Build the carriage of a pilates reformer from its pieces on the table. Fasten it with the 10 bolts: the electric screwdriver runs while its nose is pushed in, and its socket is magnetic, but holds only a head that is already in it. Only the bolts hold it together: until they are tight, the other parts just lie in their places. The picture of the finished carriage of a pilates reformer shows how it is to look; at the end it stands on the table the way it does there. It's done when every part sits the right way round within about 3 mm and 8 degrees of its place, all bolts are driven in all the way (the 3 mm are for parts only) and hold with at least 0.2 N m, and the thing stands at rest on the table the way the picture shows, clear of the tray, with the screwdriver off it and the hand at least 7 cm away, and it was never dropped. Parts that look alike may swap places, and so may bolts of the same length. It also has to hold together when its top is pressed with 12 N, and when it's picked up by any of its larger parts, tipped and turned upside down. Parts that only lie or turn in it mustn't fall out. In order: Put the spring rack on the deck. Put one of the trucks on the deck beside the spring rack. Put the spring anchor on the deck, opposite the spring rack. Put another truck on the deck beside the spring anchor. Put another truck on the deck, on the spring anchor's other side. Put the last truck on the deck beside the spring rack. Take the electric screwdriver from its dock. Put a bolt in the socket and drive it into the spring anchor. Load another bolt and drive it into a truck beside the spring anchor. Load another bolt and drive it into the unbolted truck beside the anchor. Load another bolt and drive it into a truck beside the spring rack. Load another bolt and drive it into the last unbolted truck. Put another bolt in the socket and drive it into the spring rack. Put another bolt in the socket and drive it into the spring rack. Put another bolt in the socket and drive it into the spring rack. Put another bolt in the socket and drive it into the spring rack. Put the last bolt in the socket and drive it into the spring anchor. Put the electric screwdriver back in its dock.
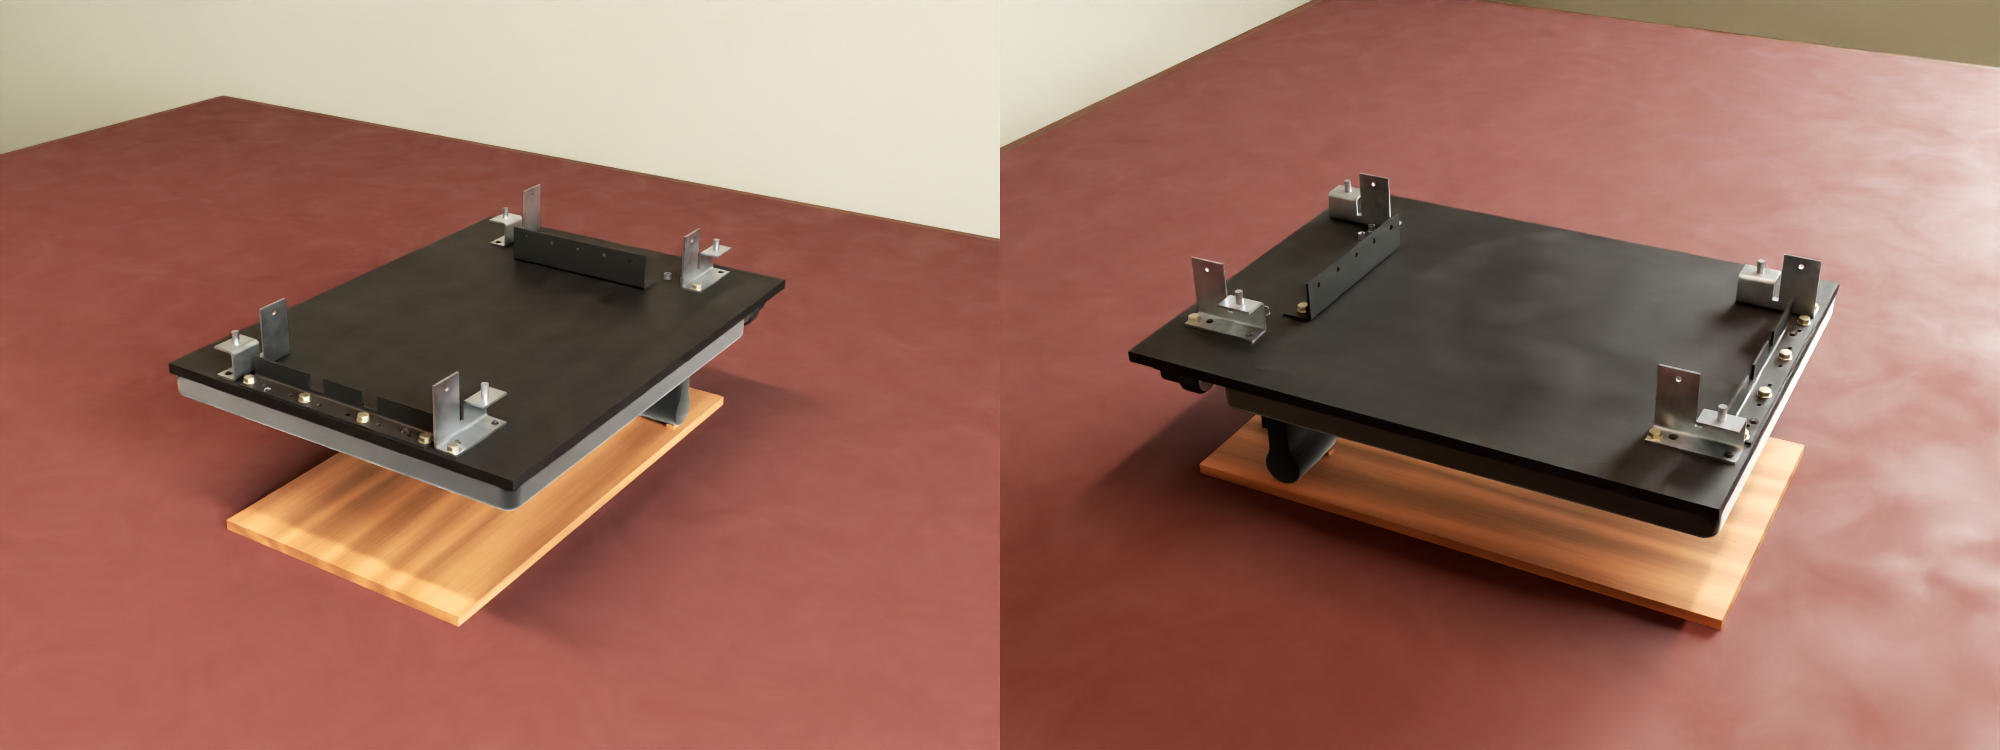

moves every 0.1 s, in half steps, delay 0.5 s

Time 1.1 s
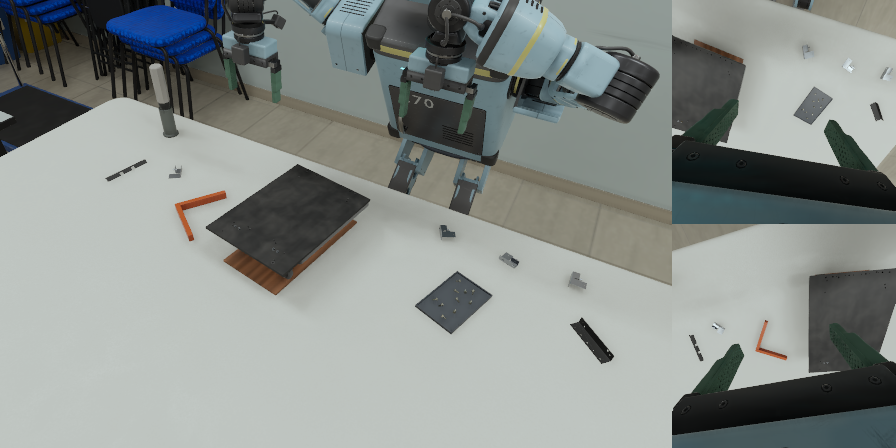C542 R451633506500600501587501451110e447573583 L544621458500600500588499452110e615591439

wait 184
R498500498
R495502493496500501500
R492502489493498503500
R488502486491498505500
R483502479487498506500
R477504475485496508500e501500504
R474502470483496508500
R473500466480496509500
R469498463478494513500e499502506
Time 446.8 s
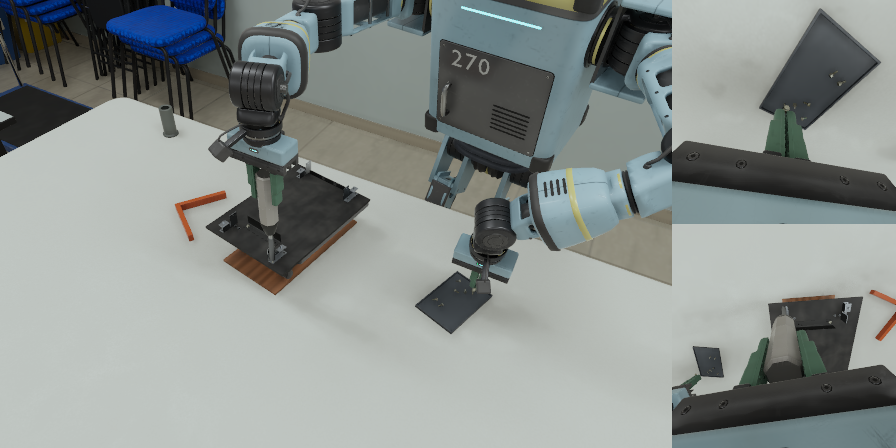C542 R467640420500600500412500548034e488587495 L574693418511597521412499548002e629595394

hold
hold
hold
hold
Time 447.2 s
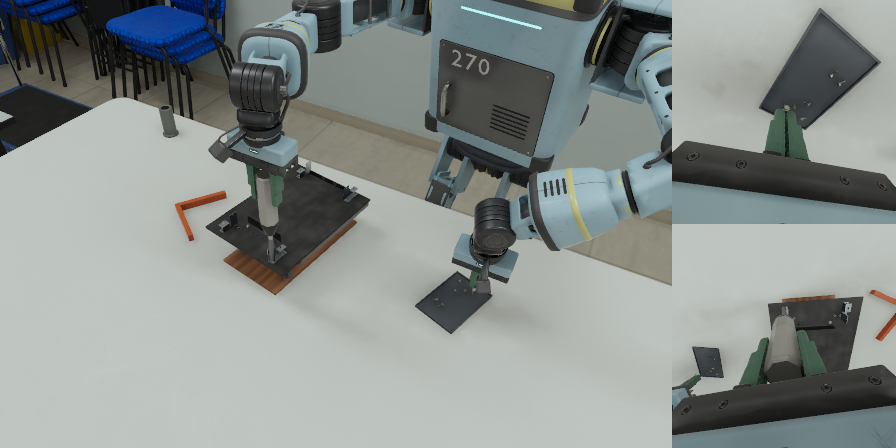C542 R467641420500600500412500548034e487588495 L574693418511597521412499548002e629595394

L500500500500502500500
R500498500 L494498501503508505500
L485494504508518511500
R500502500 L475488506515530522500
R502504500 L467484507518540531500
R502504500 L456478508520552541500
R500506502 L448474513523564550500
R498508500 L446472510520564555500
R498512500 L448474511516558557500
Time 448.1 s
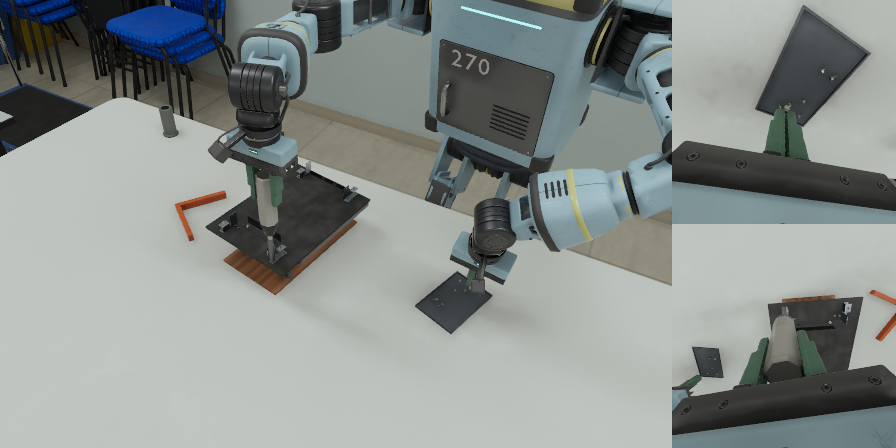C542 R467641420500600500412500548034e488588495 L571692419507597525418492556002e630596394

R500512500 L446472508512556560500
L442472508509558566500
R500510500 L438470509504556573500
L436468511501554579500
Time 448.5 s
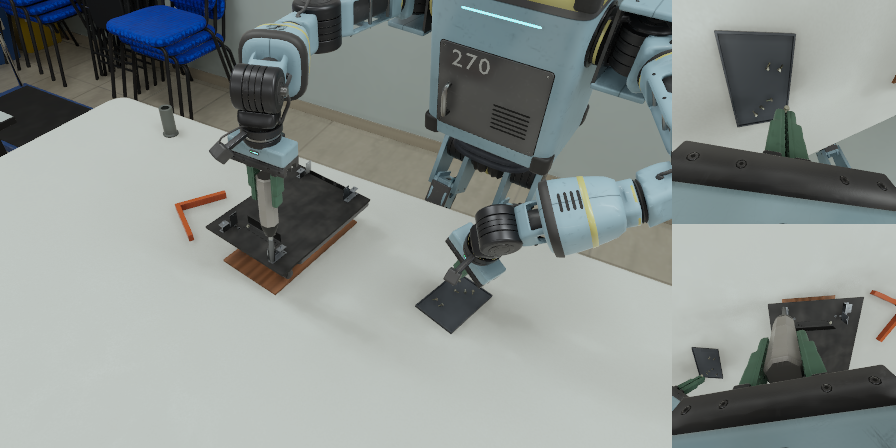C542 R467642421500600499412500548034e487588495 L561687421490591541455459580002e634600394

L438466509497548578500
L444470508493540574500
L448470511492534570500
L449470519491530563500
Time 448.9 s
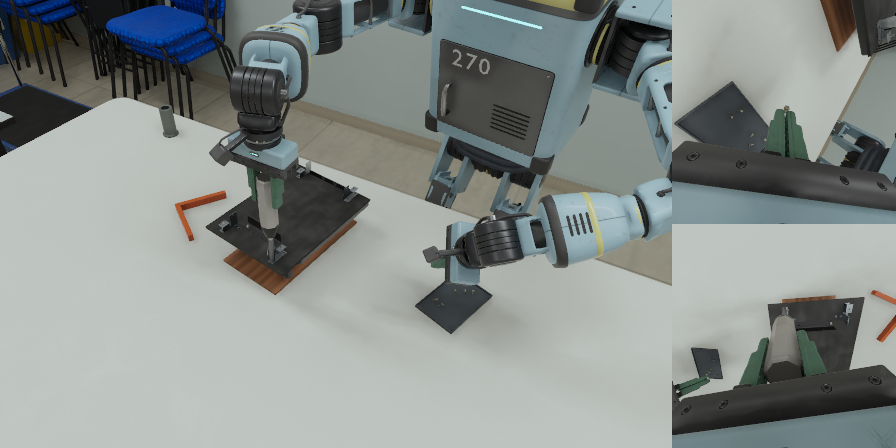C542 R467642421500600500412500548034e488588495 L549681423471577557516445582002e636609396

L455474520493520549500e478524515
L465482519495512532500
L475488517498506516500
L484494516
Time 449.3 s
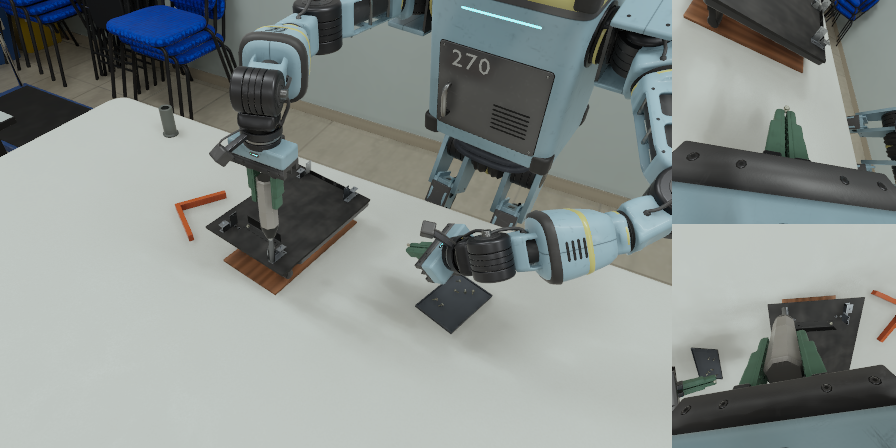C542 R467642420500600500412500548034e488589495 L536674425454557568567473569002e635620400

L490496511
hold
hold
hold
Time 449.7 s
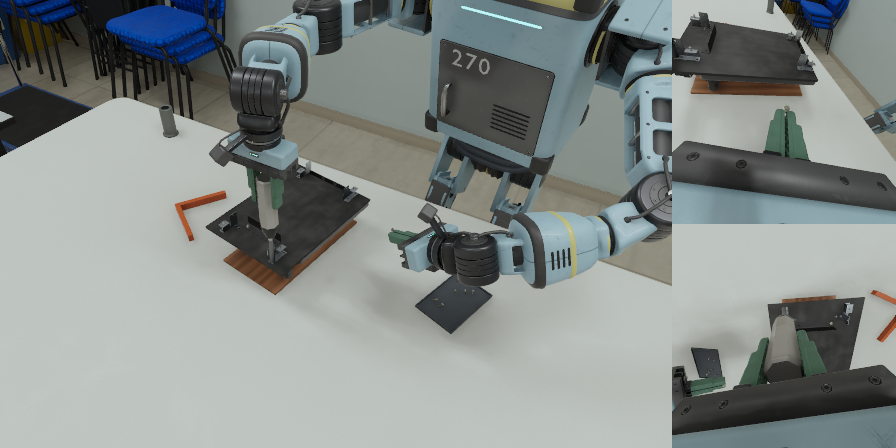C542 R467642421500600500412500548034e488589495 L527669429447544573581499559002e630626403

hold
hold
hold
hold
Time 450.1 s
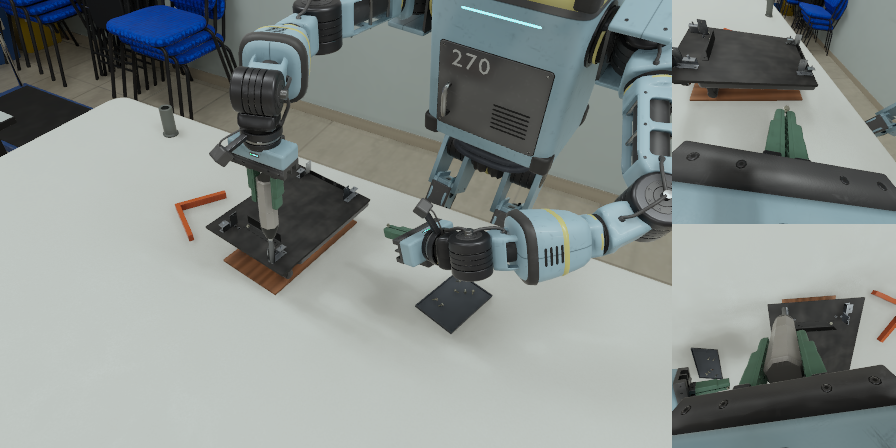C542 R467643420500600500412500548034e488589495 L526669431447544573581500559002e629627404

hold
hold
hold
hold
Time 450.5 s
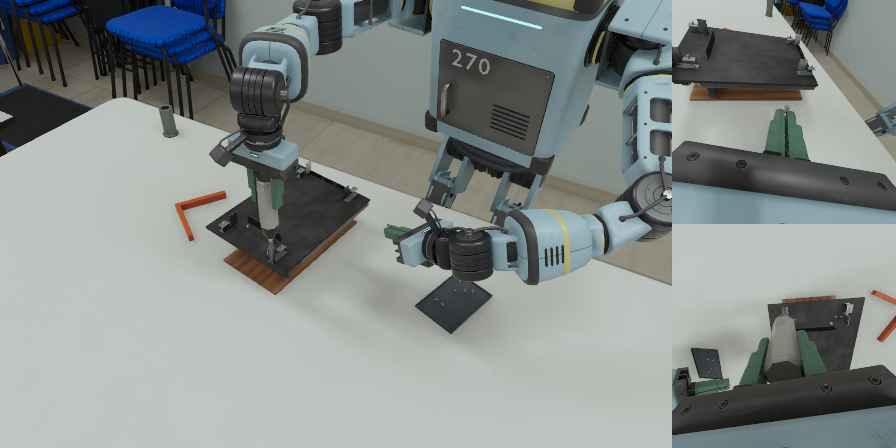C542 R467643420500600500412500548034e488589495 L526669431447544573581500559002e629627404

hold
hold
hold
hold
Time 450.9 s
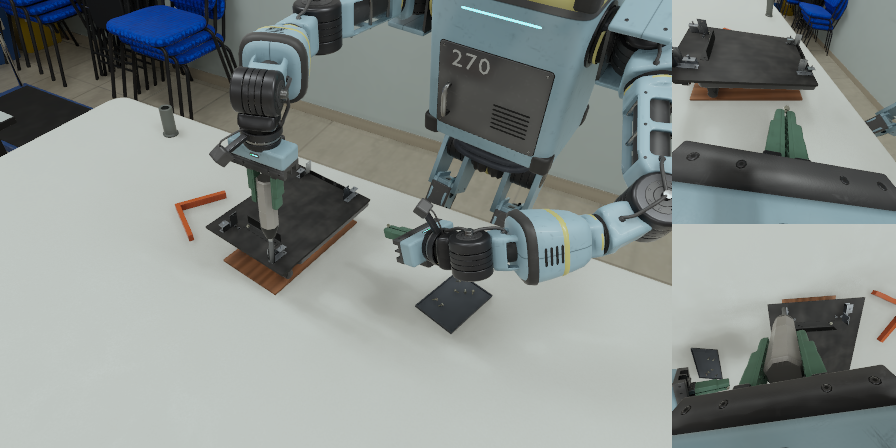C542 R467643420500600500412500548034e488589495 L526669431447544573581500559002e629627404

hold
hold
hold
hold
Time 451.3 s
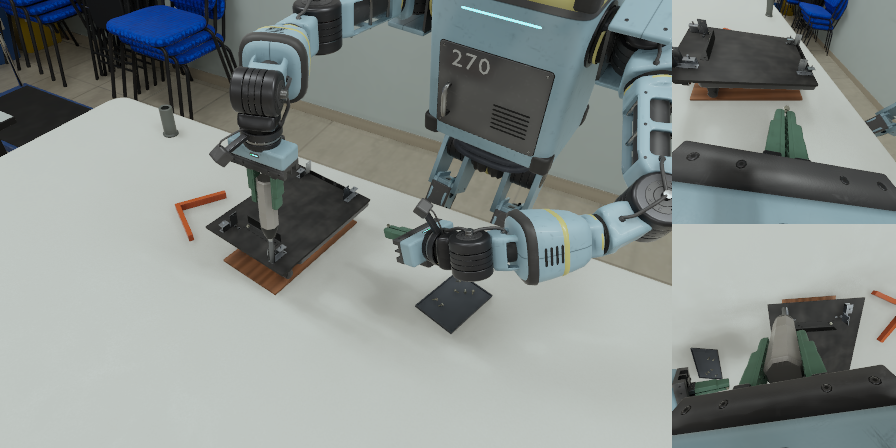C542 R467643420500600500412500548034e488589495 L526669431447544573581500559002e629627404

hold
hold
hold
hold
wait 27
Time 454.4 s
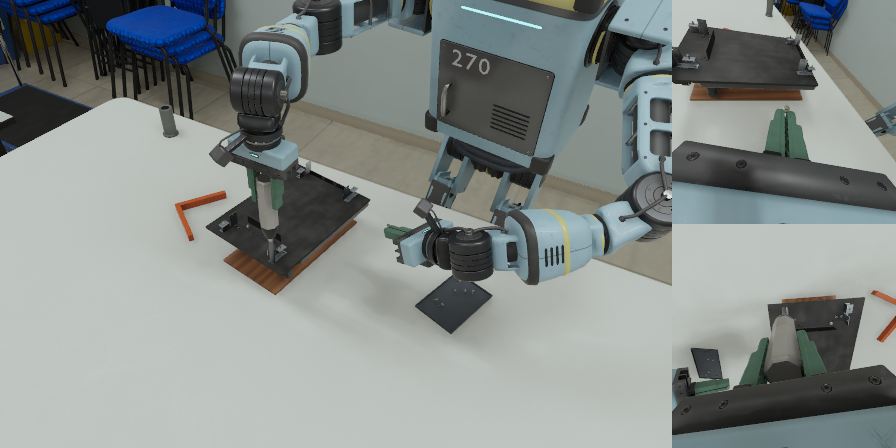C542 R467643420500600500412500548034e488589495 L526669431447544573581500559002e629627404

R500504500
R500502500
R500500500500498500500
R500498500500494500500
R500496502500494500500
R498496502500494500500
R500492502
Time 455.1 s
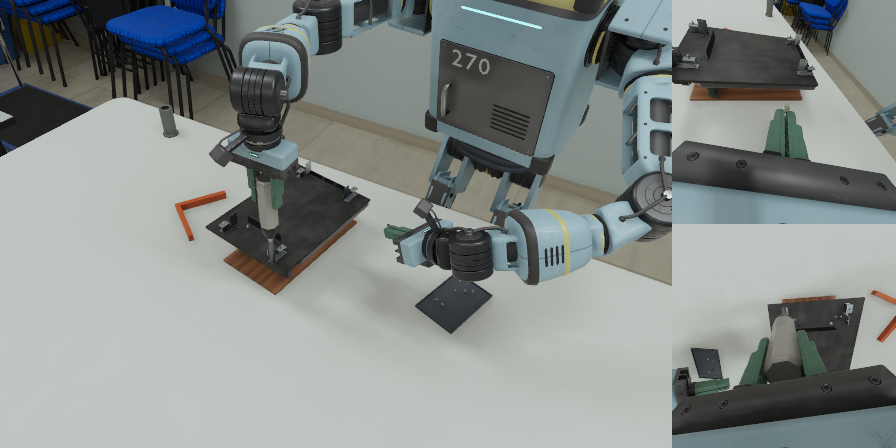C542 R467642420500600500412500548034e488589495 L526669431447544573581500559002e629627404

R500488500
R500476500
R502466500
R504456501
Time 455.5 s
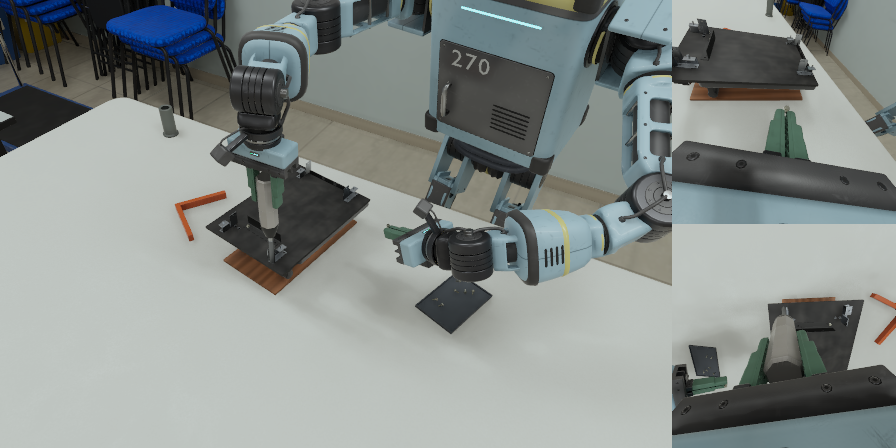C542 R467642421500600500411500545034e487588495 L526669431447544573581500559002e629627404

R504446501500502500500
R510444503500506500500
R525448506500506500500
R545460509500506500500
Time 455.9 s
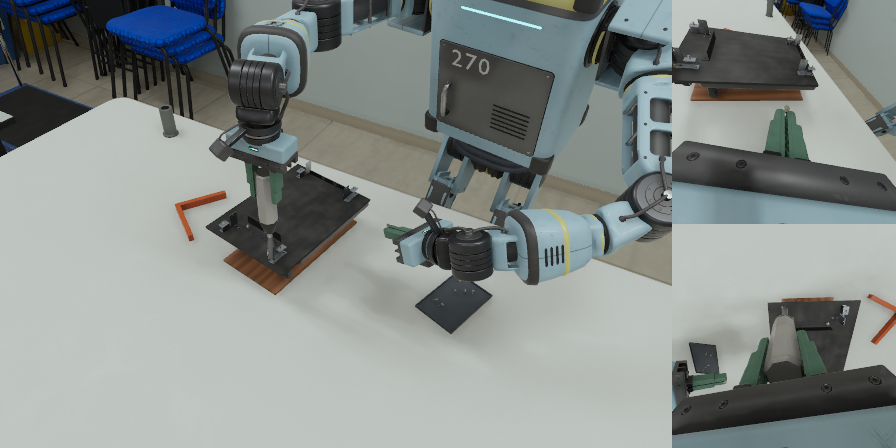C542 R467639421500600500410500544034e487587495 L526668431447544573581500559002e629627404

R567474512
R585486514500502498500
R592494519
R596498520
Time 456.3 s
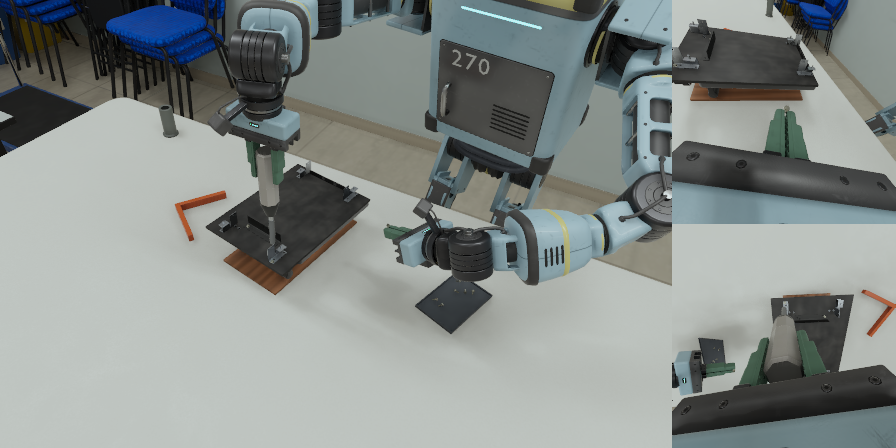C542 R469628421500600500411500546034e488582495 L526668431447544573581500559002e629627404

R594500518
R597500516
R596498518e509494491
R594498518
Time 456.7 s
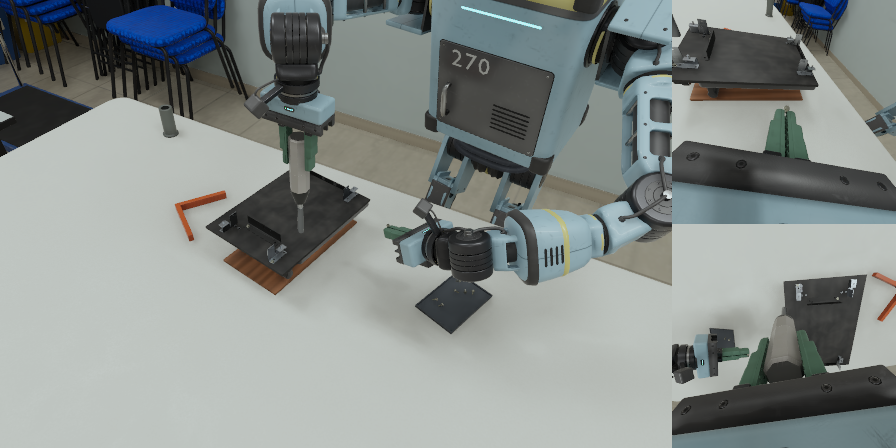C542 R484623424500600499413500548034e484579499 L526669431447544573581500559002e629627404

R587498516
R571500514
R549496511
R527496506
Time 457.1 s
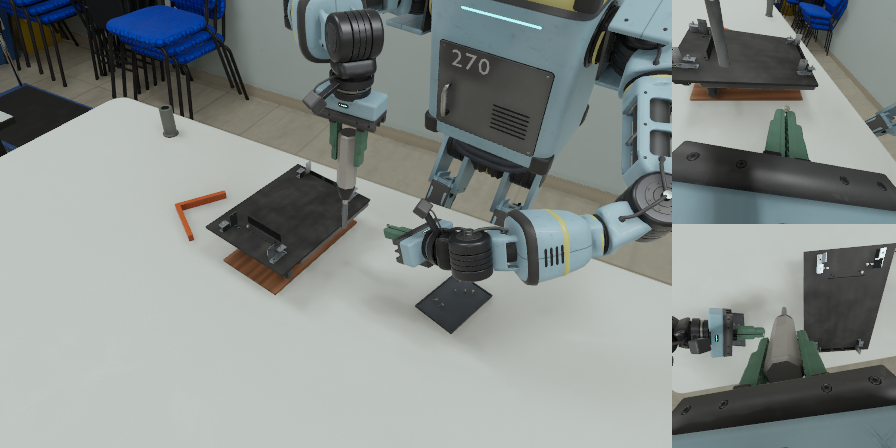C542 R505623427500600500413500549034e482580500 L526669431447544573581500559002e629627404

R512498504
hold
hold
hold
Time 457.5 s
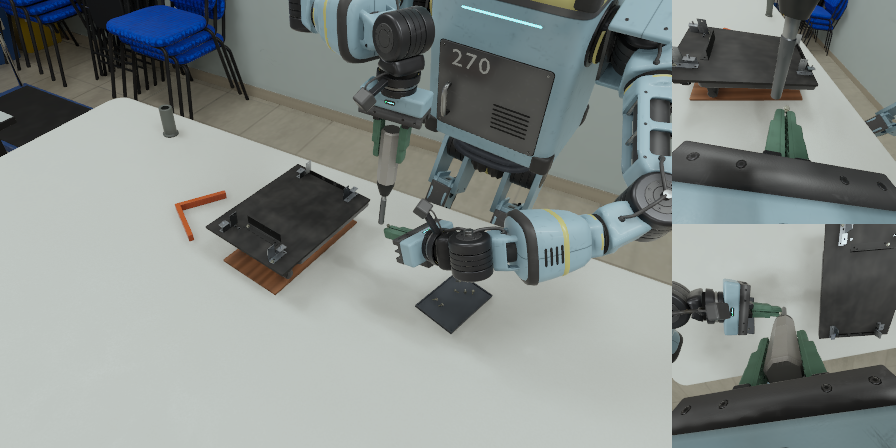C542 R523623431500600500413500548034e485580498 L526669431447544573581500559002e629627404

hold
hold
hold
hold
hold
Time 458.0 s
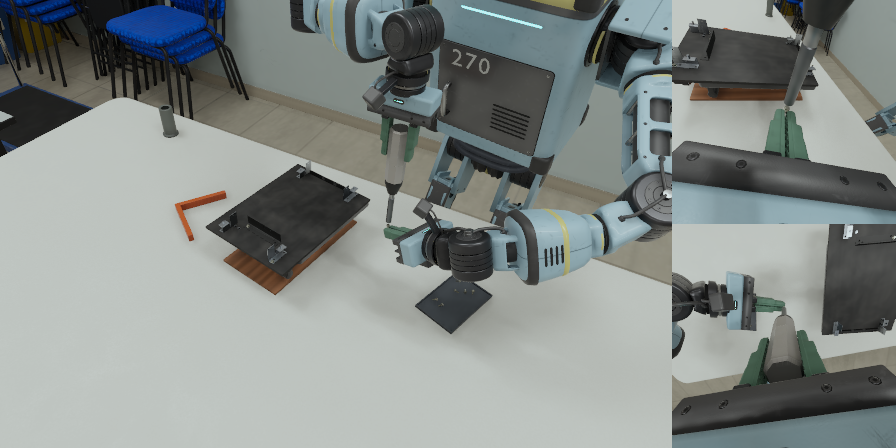C542 R525623431501600500413501549034e486579497 L526669431447544573581500559002e629627404

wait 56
L500496500498500500500
L500494500
L500494500
L500494500
L500494500
L498494500
hold
L500496502
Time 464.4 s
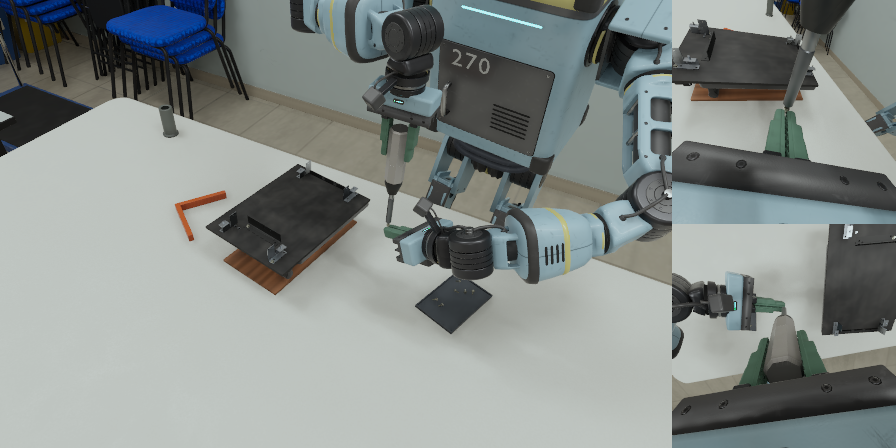C542 R525623431501600500413501548034e486580497 L526668431447545572581500559002e629626404

hold
L502498500
L502498500
hold
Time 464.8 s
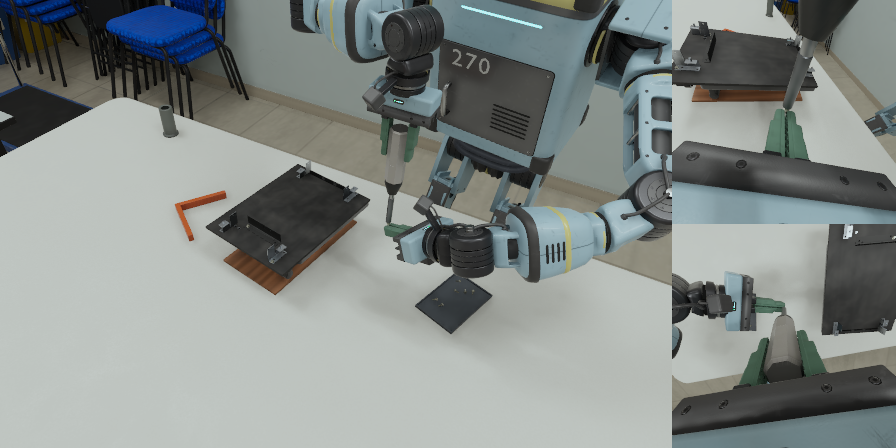C542 R525623431501600500413501548034e486580497 L526667431447545572581500559002e629626403

L498498500
L498496500
hold
hold
